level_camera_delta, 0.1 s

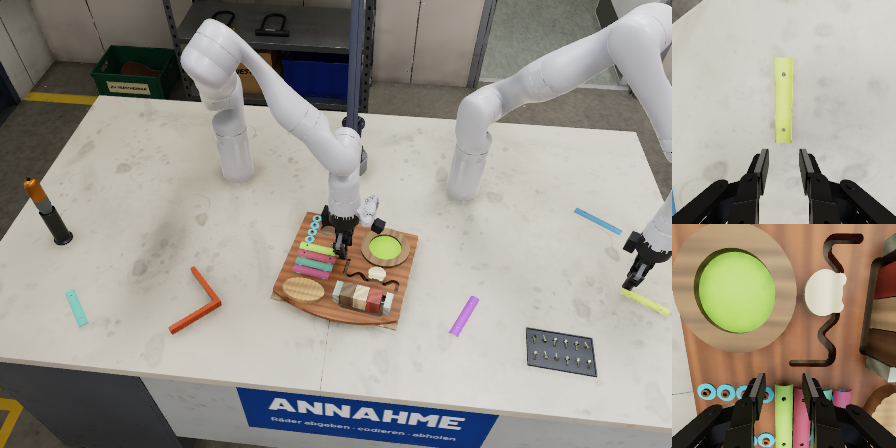R 24 1042 839, 3 100 0, -28 0 -96, 40. L 706 1040 742, 0 100 0, -59 0 -81, 33. Camera 1103, 0 75 66, 100 0 0

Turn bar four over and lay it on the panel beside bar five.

R501486499500500500505 L500500500
